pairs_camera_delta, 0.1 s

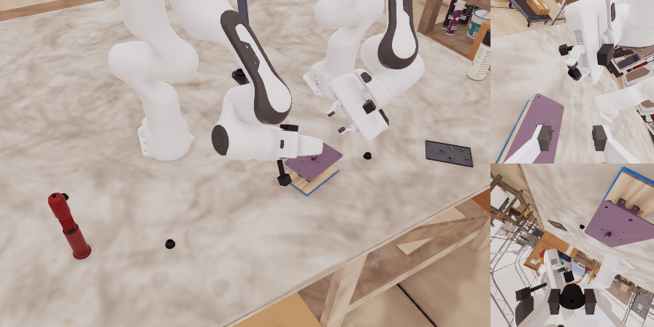R 161 -48 1105, 78 2 62, -62 -8 78, 26. L 260 -120 1149, -81 59 -2, -58 -80 -16, 46. Camera 1705, 0 -72 -70

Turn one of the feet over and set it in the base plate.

R: position x=-6 y=-13 z=-3 rotation rx=+5.5 ry=+5.2 rz=-5.4 grip=-12 | L: position x=-12 y=+2 z=-8 rotation rx=-0.5 ry=-7.4 rz=+5.4
